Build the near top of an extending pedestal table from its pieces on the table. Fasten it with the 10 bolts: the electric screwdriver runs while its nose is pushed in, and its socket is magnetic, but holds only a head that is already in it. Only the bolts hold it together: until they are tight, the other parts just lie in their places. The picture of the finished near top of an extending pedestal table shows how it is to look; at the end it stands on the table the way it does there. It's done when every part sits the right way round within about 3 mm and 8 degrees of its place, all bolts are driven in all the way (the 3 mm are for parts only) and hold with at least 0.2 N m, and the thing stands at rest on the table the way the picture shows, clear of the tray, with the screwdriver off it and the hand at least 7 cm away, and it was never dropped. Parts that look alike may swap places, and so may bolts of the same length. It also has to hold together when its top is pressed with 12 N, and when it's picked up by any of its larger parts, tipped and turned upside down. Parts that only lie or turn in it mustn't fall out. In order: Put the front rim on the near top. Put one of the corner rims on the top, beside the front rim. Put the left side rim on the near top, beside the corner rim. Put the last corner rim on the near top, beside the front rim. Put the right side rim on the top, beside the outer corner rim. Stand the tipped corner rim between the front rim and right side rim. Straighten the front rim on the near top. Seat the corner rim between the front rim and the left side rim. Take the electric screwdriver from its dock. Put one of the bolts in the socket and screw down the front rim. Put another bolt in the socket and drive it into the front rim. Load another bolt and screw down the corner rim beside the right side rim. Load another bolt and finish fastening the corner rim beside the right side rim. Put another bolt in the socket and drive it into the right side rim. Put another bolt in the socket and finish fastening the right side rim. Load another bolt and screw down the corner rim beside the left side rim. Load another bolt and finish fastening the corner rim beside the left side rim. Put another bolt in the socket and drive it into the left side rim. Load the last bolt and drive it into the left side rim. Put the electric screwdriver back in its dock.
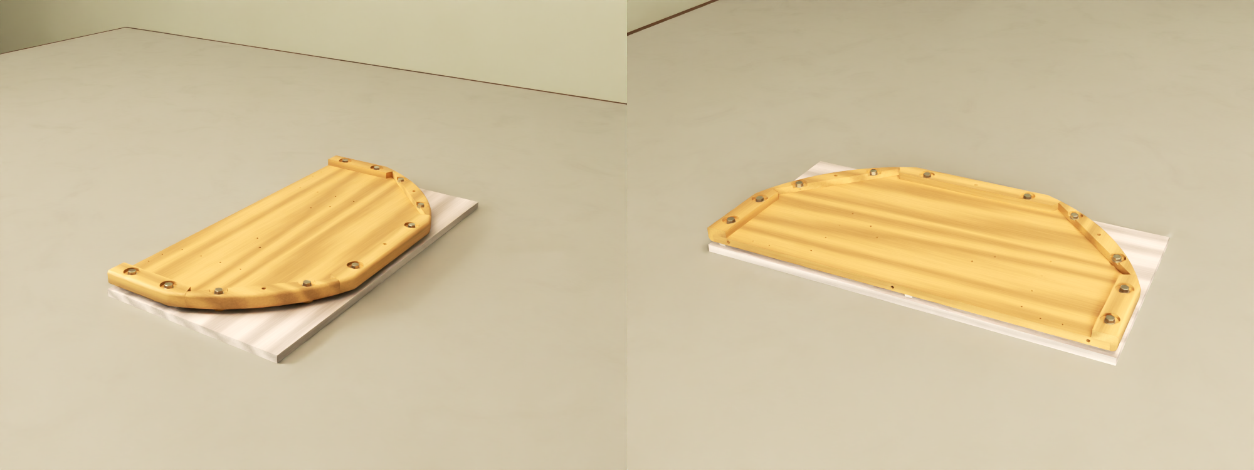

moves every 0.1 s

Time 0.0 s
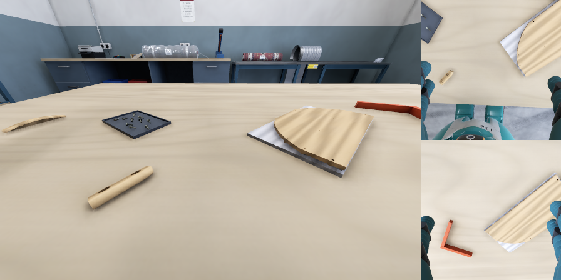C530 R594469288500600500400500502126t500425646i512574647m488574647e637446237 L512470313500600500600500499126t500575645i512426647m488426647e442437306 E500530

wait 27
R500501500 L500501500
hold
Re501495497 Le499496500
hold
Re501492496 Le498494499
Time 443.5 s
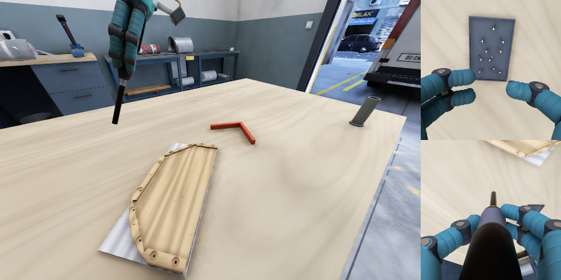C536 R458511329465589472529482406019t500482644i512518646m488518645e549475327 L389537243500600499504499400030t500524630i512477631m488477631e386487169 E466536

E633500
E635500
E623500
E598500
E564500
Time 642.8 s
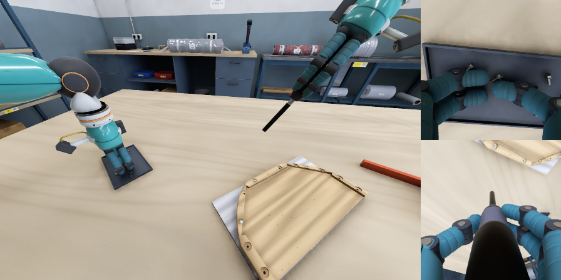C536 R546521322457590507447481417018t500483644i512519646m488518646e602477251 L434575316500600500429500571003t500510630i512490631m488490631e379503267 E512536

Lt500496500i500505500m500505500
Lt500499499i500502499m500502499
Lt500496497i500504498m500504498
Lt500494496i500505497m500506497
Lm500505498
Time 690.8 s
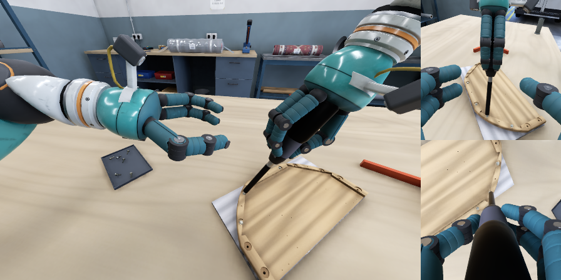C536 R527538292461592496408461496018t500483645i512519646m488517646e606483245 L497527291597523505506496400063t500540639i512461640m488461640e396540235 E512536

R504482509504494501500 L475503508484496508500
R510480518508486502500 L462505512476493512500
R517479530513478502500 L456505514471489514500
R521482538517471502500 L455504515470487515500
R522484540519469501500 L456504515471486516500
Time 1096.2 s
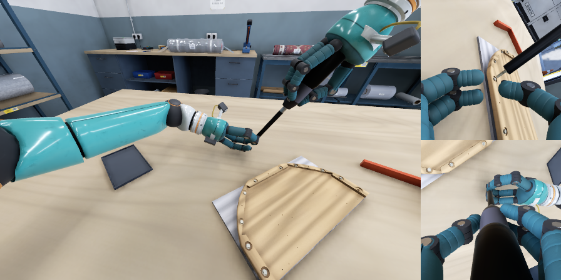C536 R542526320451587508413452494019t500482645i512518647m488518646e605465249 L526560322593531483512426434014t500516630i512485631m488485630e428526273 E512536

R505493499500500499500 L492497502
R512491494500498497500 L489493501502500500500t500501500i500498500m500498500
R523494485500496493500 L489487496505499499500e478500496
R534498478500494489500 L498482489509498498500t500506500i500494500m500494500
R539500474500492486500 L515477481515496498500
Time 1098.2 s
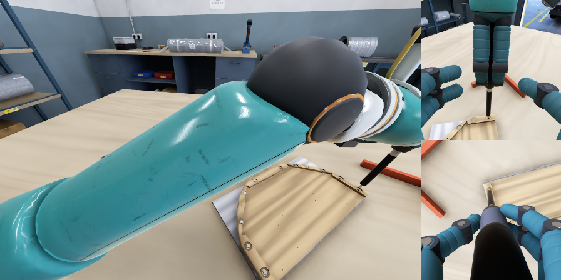C536 R581533294493600497405492471019t500482645i512518647m488518646e618457231 L565524289592525529530500405060t500539638i512461640m488461639e444539254 E512536

Lt500501500
Lt500501501
Lt500501501
hold
hold
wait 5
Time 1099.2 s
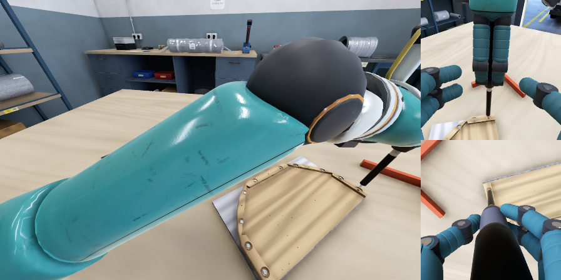C536 R581533294493600497405492471019t500482645i512518647m488518646e618457231 L565524289592525529530500405062t500540639i512461640m488461639e444539254 E512536

hold
hold
hold
hold
L500500500
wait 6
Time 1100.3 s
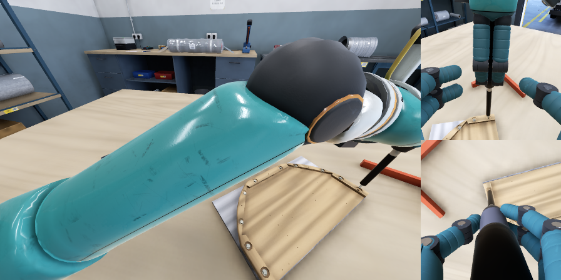C536 R581533294493600497405492471019t500482645i512518647m488518646e618457231 L565524289592525529530500405062t500540639i512461640m488461639e444539254 E512536

hold
hold
hold
hold
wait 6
R500500499
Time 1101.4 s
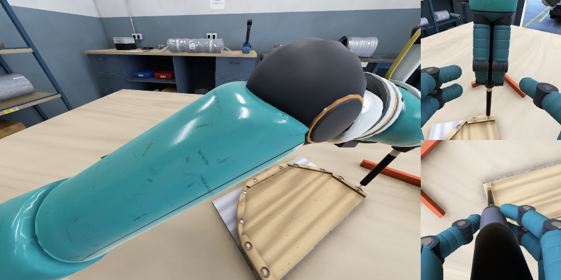C536 R581533294493600497405492471019t500482645i512518647m488518646e618457231 L565524289592525529530500405062t500540639i512461640m488461639e444539254 E512536

R501501499
R501502499
R501502500
R500502500
hold
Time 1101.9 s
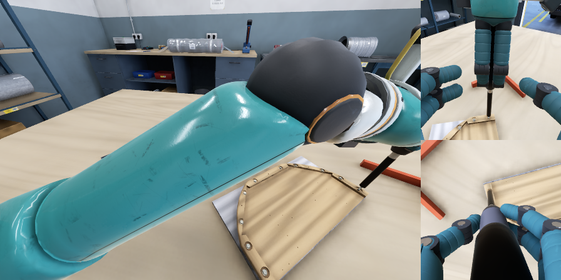C536 R581535294493600497405492471019t500482645i512518647m488518646e618458231 L565524289592525529530500405062t500540639i512461640m488461639e444539254 E512536

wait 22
R500500499
hold
hold
R501499500
R501500500
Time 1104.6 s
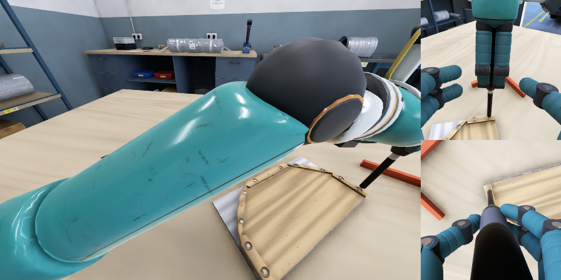C536 R581535294493600497405492471019t500482645i512518647m488518646e618458231 L565524289592525529530500405062t500540639i512461640m488461639e444539254 E512536

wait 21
R500500500
hold
hold
hold
hold
hold
hold
hold
R500499500
R500498500e499496501
R499498501
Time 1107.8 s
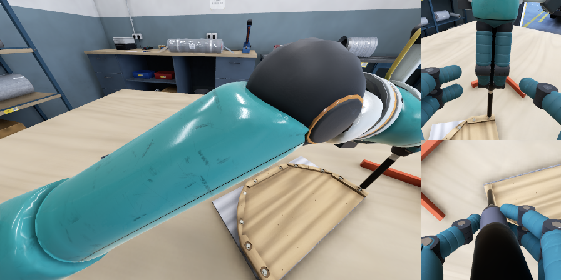C536 R581535294493600497405492471019t500482645i512518647m488518646e618457231 L565524289592525529530500405062t500540639i512461640m488461639e444539254 E512536

hold
hold
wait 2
R500500500
hold
R500500499
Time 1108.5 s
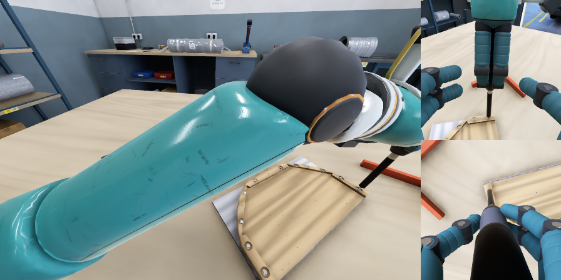C536 R581535294493600497405492471019t500482645i512518647m488518646e618457231 L565524289592525529530500405062t500540639i512461640m488461639e444539254 E512536

R500500499
hold
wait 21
R500500500
R500501500
R500502500
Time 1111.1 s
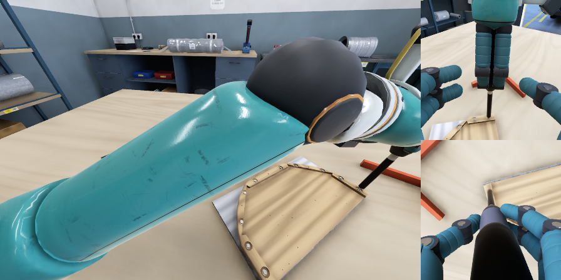C536 R581535294493600497405492471019t500482645i512518647m488518646e618457231 L565524289592525529530500405062t500540639i512461640m488461639e444539254 E512536

R500502500
hold
R500500500
R500500500i500472486
R500501500
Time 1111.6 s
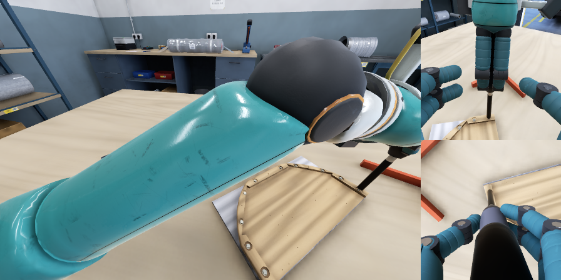C536 R581537294493600497405492471019t500482645i512518647m488518646e618458232 L565524289592525529530500405062t500540639i512461640m488461639e444539254 E512536

hold
R500500501
hold
R500501500
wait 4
Rt500524488i500476489m500483493 L503501501500500499500
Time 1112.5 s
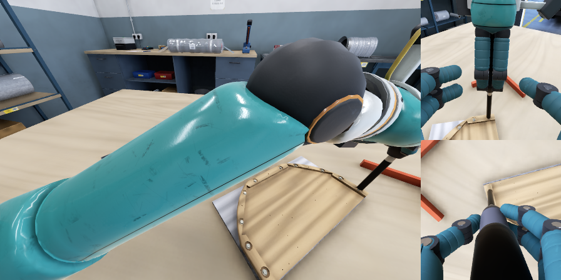C536 R581537294493600497405492471019t500482645i512518646m488518645e618458232 L565524289592525529530500405062t500540639i512461640m488461639e444539254 E512536

Rt500521491i500479491m500486495 L508501503501500497500t500500499
R500500500t500519492i500481492m500488496 L514502505502500495500
Rt500517493i500482493m500489496 L520503507503500493500i500501499m500501499
Rt500516494i500483493m500490497 L524504507503500491500t500500499
Rt500515494m500491497 L525504507503500491500t500499499
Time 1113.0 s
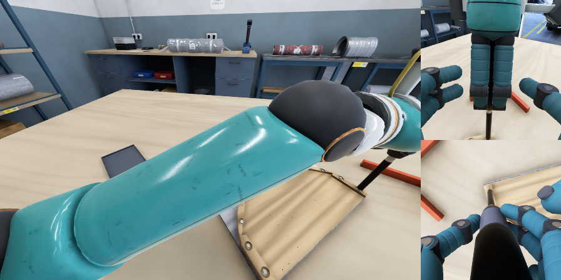C536 R581537294493600497405492471019t500482645i512519647m488519646e618458232 L572525291594516530530501405061t500540638i512462639m488462639e450538253 E512536

Rt500514495 L521503507503499492500t500495494i500505493m500505493
Ri500484494 L518502506502499493500t500495493i500505492
Rm500492497 L514502505501500495500t500491493i500504493m500504493
Rt500514495 L510501504501500496500t500498497i500504497m500504497
L505500503i500504499m500505499
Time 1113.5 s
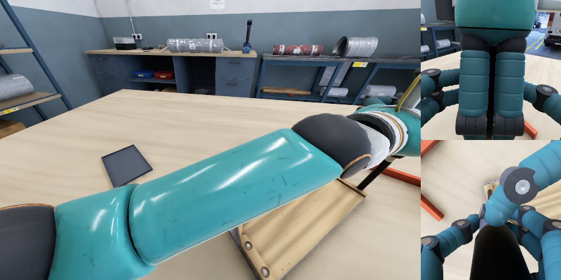C536 R581537294493600497405492471020t500482645i512519647m488519646e618458232 L583527295595502530530500405048t500532631i512468631m488468631e457536253 E512536

Ri500485494 Lt500501500i500504500
Rt500513495 Lt500499500
Lt500497500i500505500m500505500
Lt500497500i500505500m500505500
Lt500497500i500505500m500505500
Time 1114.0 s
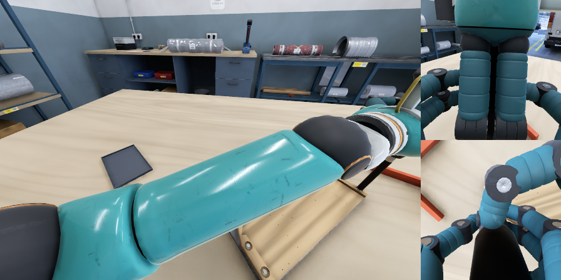C536 R581537294493600497405492471020t500482645i512519647m488519646e618458232 L583527295595501530530500405039t500531630i512474631m488475631e458536253 E512536

Lt500494500i500505500m500505500
Li500505500m500505500
Lt500495500i500501500m500502500
Lt500501499i500501499m500501499
Lt500498498i500503498m500504498
Lt500494497i500507497m500507497
R500501501 Lt500491496i500508497m500508496
R500501501
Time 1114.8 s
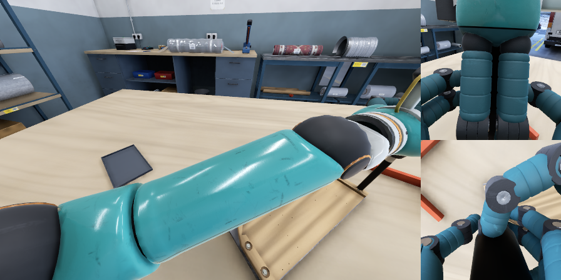C536 R581537294493600497405492471020t500482645i512519647m488519646e618458232 L583527295595501530530500405030t500526629i512479630m488479631e458536253 E512536

Lt500491497i500509497m500509497
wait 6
Rm500493498
R500502501 L501500499
R500503501 L501501499
R500504500 L500501499
L500501499
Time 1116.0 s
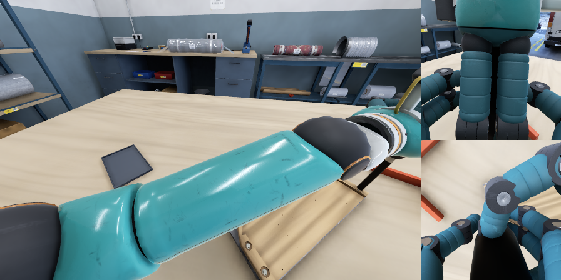C536 R581537294493600497405492471020t500482645i512519647m488519646e618458232 L583527295595501530530500405029t500525629i512479630m488480631e458536253 E512536

R500503500 L500501499
hold
R500503500 L501501500
hold
R500503500i500485495 L500501500
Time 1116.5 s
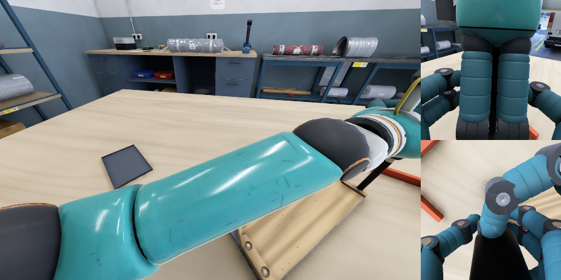C536 R581538294493600498405493471020t500482645i512519646m488519646e618458232 L584527295595501530530500405029t500525629i512479630m488480631e458536253 E512536

hold
hold
hold
R500503501
hold
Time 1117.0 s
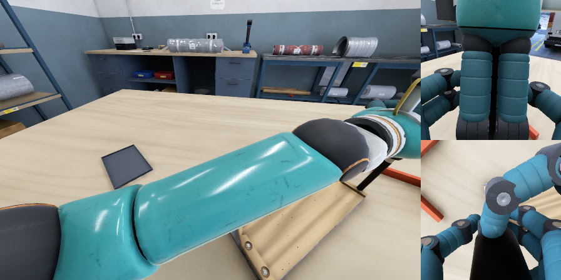C536 R581538294493600497405493471020t500482645i512519647m488519646e618458232 L583528295595501530530500405029t500525629i512479630m488480631e458536253 E512536

R500503500
R501503500 L500501499
hold
L500501499
hold
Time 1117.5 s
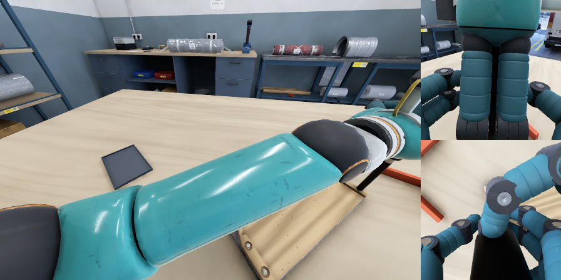C536 R581538294493600497405493471020t500482645i512519647m488519646e618458232 L583528295595501530530500405029t500525629i512479631m488480631e458536253 E512536

R500503501 L499502499
Rt500513495 Lm500509496
R501503501 L500501500
R501503501
L500501500
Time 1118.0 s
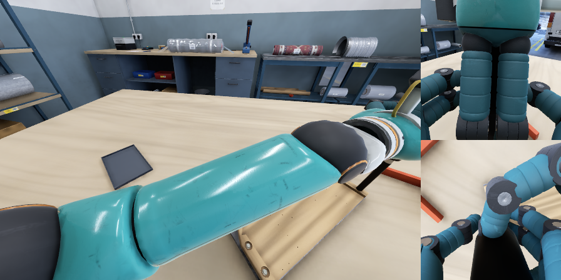C536 R581538294493600497405493471020t500482645i512519647m488519646e618459232 L583528295595501530530500405029t500525629i512479631m488480631e458536253 E512536

hold
R500504501
L500501500
L500501500
hold
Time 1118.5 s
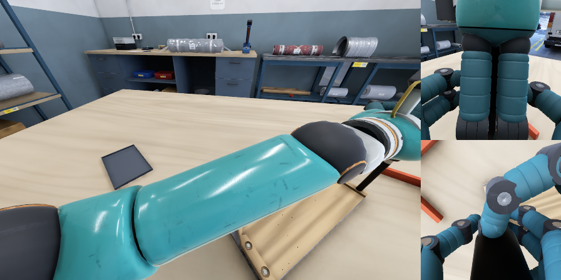C536 R581538294493600497405493471020t500482645i512519647m488519646e618459232 L583528295595501530530500405029t500525629i512479631m488480631e458536253 E512536

L500501500
hold
R500504500 L500502499
hold
hold
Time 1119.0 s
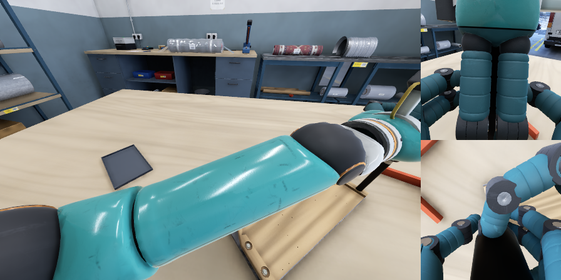C536 R581539294493600497405493470020t500482645i512519647m488520646e618459232 L583529295595501530530500405029t500525630i512479630m488480630e457536253 E512536

R500503501i500486495m500491497 Lm500508497
Lt500490495i500507498
Lt500491496
Ri500485495 Li500508497
hold
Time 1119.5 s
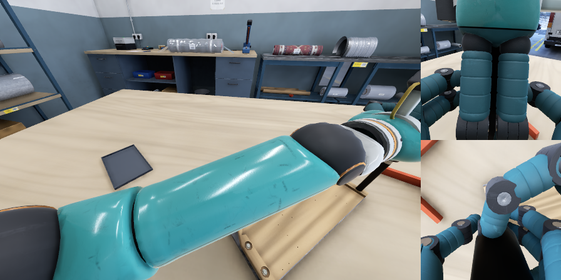C536 R581539294493600497405493470020t500482645i512519647m488519646e618459232 L583529295595501530530500405028t500525630i512479630m488480631e458536253 E512536

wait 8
Rm500492498
hold
hold
Rt500518493i500482493m500488496 Lt500489495i500510496m500510496
R500502501t500527486i500475489m500481492 L500500500t500483491i500515493m500515493
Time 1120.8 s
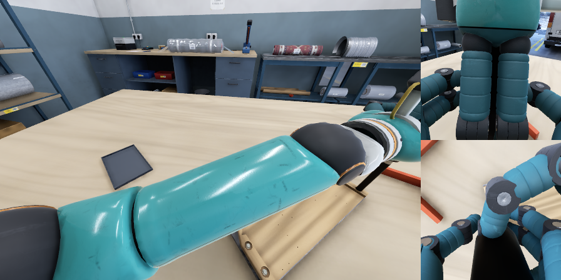C536 R581539294493600497405493471020t500482645i512519647m488519646e618459232 L583529295595501530530500405028t500525630i512479630m488480631e458536253 E512536

R500501501t500529484i500473487m500479491 L501499500t500487493i500512495m500512495
R500500501t500529484 L501499500t500496499i500504499m500504499
R500501501500500501500i500473487 L499499499t500501500i500499500m500499500
R502501502499500503500 L495499497500500502500t500503500i500498500m500498500
R505502503498500505500 L490498496499500504500t500501500i500500499m500500499
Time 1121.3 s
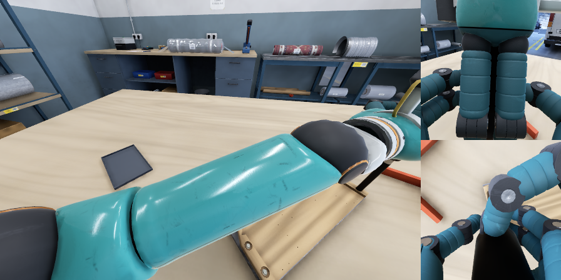C536 R581538294492600497405491471019t500483645i512518646m488519645e618459232 L583528294595502530530500405032t500526630i512477631m488477632e457536252 E512536

R509503504498500508500 L480498493498500507500t500501500i500500499m500500499e482506500
R512504504497500510500 L474499490497500509500t500507500i500493499m500493499
R515505504496500512500i500473488 L475499491497500509500t500510505i500484508m500483508
R516506505495500514500 L478498492497500508500t500515510i500487508m500486508
R516506505495500514500 L485499496498500506500t500508508
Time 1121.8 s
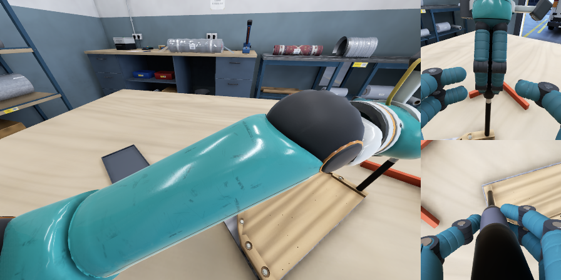C536 R587539296476597492408474471019t500483644i512518646m488519645e619463231 L572527290594516530530501405050t500534632i512467635m488467635e448540252 E512536

R515506505496500513500 L491499498499500503500t500503504
R512506504496500511500 L496499499i500500501m500500501
R510505503497500509500 L499500500
R507503502498500507500
R505500501499500505500
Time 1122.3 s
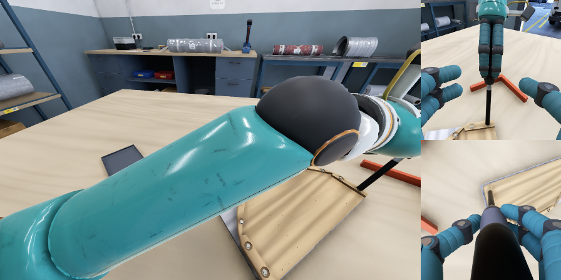C536 R593541298455588485416452474019t500483645i512518646m488519645e617470234 L568527289593520530531500405061t500539639i512461640m488461640e446540252 E512536

R502497500 Lt500501500
R500495499
hold
hold
hold
hold
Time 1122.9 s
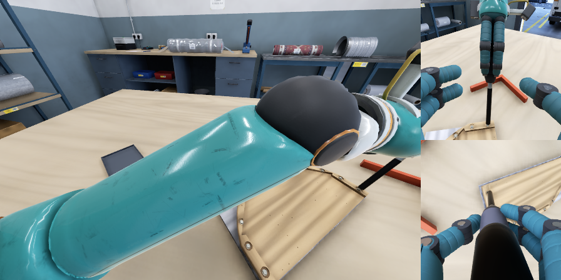C536 R594540298453587485417451474019t500483645i512518646m488519645e617470234 L568527289593520530530500405062t500540639i512461640m488461640e446540252 E512536

hold
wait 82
R501497500 L498500501500500501500
R501491501 L492499503499500504500
R501486501e500490500 L482498508498500507500
R500486501 L470496515498501512500
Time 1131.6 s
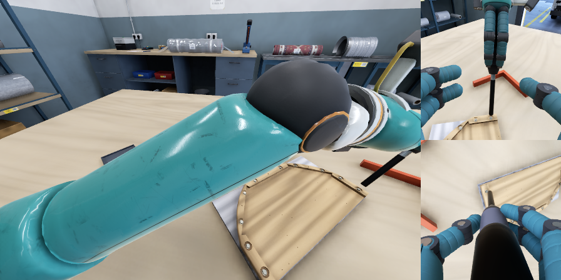C536 R594537298453587485417451474019t500483645i512518646m488519645e617468234 L564527291592526530531501405062t500540639i512461640m488461640e443539255 E512536

R501488501 L461496520497501516500
L456496522496501519500e474475538
L454495522496501520500
R500499500 L454496522496502520500
L454497521495502521500t500499500i500501500
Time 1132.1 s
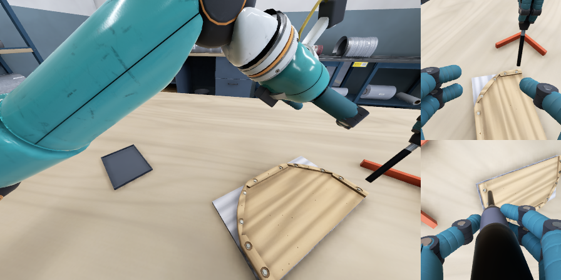C536 R594534298453587485417451474019t500483645i512518646m488519645e617467234 L540525303578557525528505404062t500540639i512461640m488461640e429526273 E512536

L452499519495502521500t500496500i500503500m500503500
L450501515495502521500t500491498i500507499m500507499
L449503508495502521500t500483495i500513497m500513497e477472517
L450505501495502520500t500484495i500512497m500512497
L452509496495502519500t500481492i500515495m500515495
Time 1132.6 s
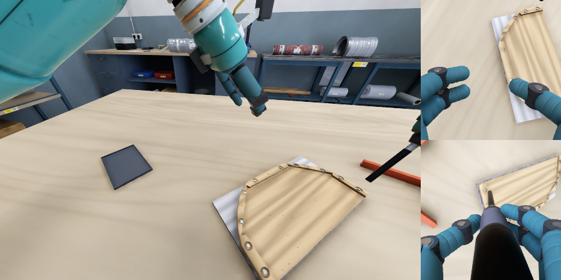C536 R594534298453587485417451474019t500483645i512518646m488519645e617467234 L512527309551585517522506403037t500525635i512472638m488472638e417511283 E512536

L454512493495502519500t500490495i500509497m500509497
L451513491495502519500t500493495i500507496m500507496
L450513490494502518500i500505495m500505495e476485500
L451512489494502518500t500502499i500501496m500501496e473473503
L455510489495502517500t500505501e474467505
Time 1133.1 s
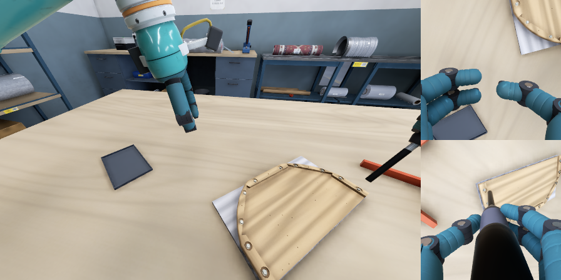C536 R594534298453587485417451474019t500483645i512518646m488519645e617467234 L486533305523597507517504402015t500514628i512483632m488483632e404501285 E512536

L462509490495502515500t500510501i500493499m500493499e480471503
L470508491496502512500t500508501i500495500m500495500e485477502
L480504494497501508500
L488504497498500505500
hold
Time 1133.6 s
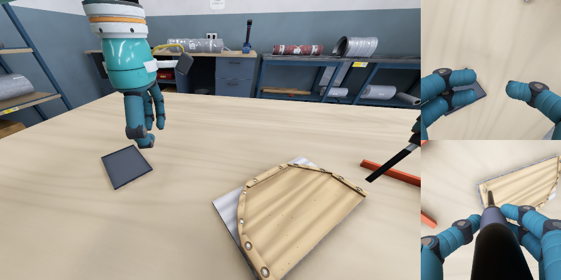C536 R594534298453587485417451474019t500483645i512518646m488519645e617467234 L469537300500600501514501401029t500524630i512478631m488478631e397491285 E512536

L499500500
hold
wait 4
B500495500
B501488500
B501480500
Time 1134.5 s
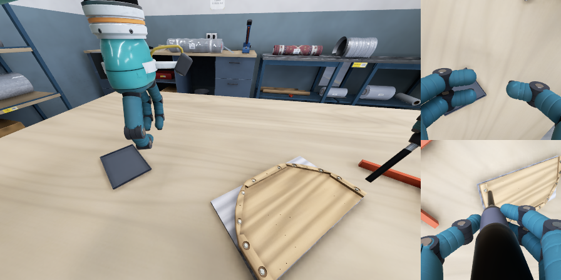C536 R595534298453587485417451474019t500483645i512518646m488519645e619467234 L469538300500600501514501401030t500524630i512478631m488478631e398491285 E512536

B501475500
R502500499 B501476500
B501481500
B501489500
hold
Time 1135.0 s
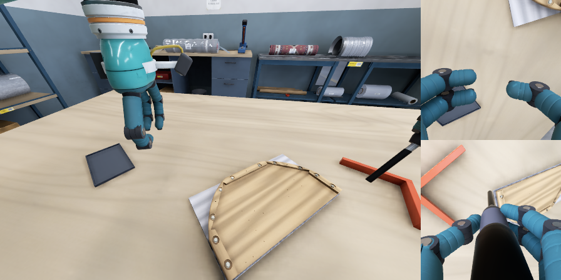C536 R600533303453587484418451472019t500483645i512518646m488519645e623466239 L474536303499600501516501401030t500524630i512478631m488478631e402490287 E512536

hold
hold
hold
hold
hold
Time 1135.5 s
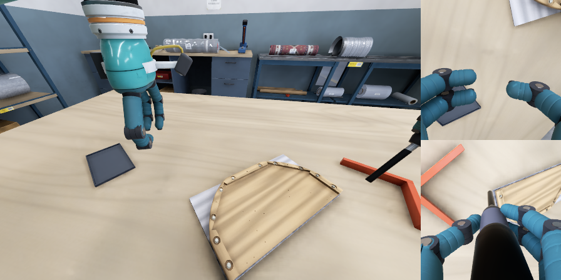C536 R599533303453587484417451472019t500483645i512518646m488519645e623466239 L473536303500600501516501401030t500524630i512478631m488478631e402490287 E512536

hold
hold
hold
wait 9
R504498496500501499500
R509497491499502498500
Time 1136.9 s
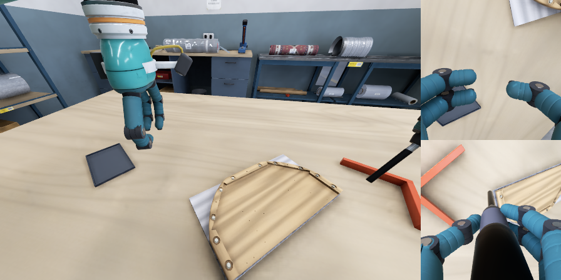C536 R600533302454587484417451473019t500483645i512518646m488519645e624465238 L473536303500600501516501401030t500524630i512478631m488478631e402490287 E512536

R519494484499505497500
R528492477498507496500
R534490472497509495500
R536490469497510494500
R538490467498510494500e511483467
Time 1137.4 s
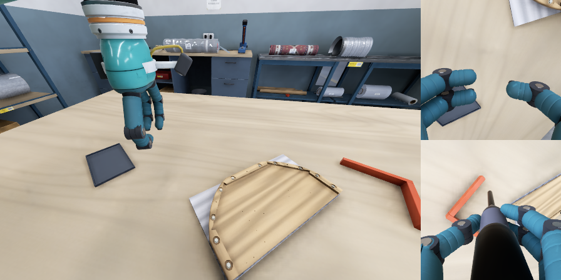C536 R613529291458590486411457485019t500483645i512518646m488519645e630460224 L473536303500600501516501401030t500524630i512478631m488478631e402490287 E512536

R540491466498509494500
R540490467498510494500
R539490467497510494500
R538487468498510494500
R538486468498510494500
